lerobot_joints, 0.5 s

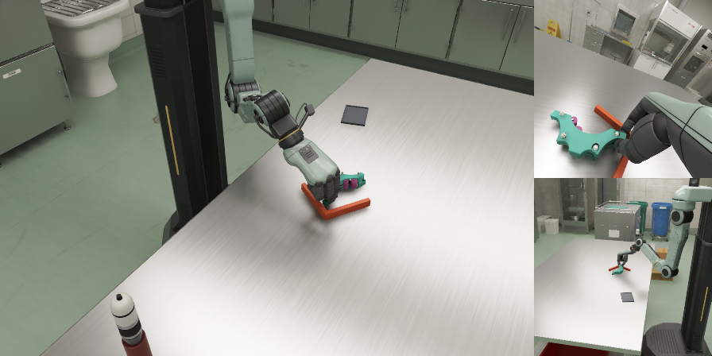R joints 50 1 118 23 -81 -12, 470 -291 795, 19 13 -97, 86 -50 10, 0, tips 20 47 148, 22 65 149, 9 53 78, -14 51 69. Torso joints 563. Base. Camera 694 -1130 1542, -33 71 -63, 91 41 -1
{"j1.pos": 50.1, "j2.pos": 0.8, "j3.pos": 118.0, "j4.pos": 22.9, "j5.pos": -80.7, "j6.pos": -12.3, "grip.pos": 0, "thumb_x.pos": 19.6, "thumb_y.pos": 46.8, "thumb_z.pos": 147.7, "index_x.pos": 22.3, "index_y.pos": 64.7, "index_z.pos": 148.8, "middle_x.pos": 8.5, "middle_y.pos": 53.5, "middle_z.pos": 77.9, "ring_x.pos": -14.0, "ring_y.pos": 51.2, "ring_z.pos": 69.1, "t1.pos": 563.2, "forward.pos": 0.0, "left.pos": 0.0, "turn_left.pos": 0.0}

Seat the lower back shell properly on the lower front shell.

{"j1.pos": 50.1, "j2.pos": 0.8, "j3.pos": 118.0, "j4.pos": 22.9, "j5.pos": -80.7, "j6.pos": -12.3, "grip.pos": 0, "thumb_x.pos": 21.2, "thumb_y.pos": 48.5, "thumb_z.pos": 147.5, "index_x.pos": 23.1, "index_y.pos": 62.6, "index_z.pos": 148.1, "middle_x.pos": 8.5, "middle_y.pos": 53.5, "middle_z.pos": 77.8, "ring_x.pos": -13.9, "ring_y.pos": 51.3, "ring_z.pos": 69.1, "t1.pos": 563.2, "forward.pos": 0.0, "left.pos": 0.0, "turn_left.pos": 0.0}
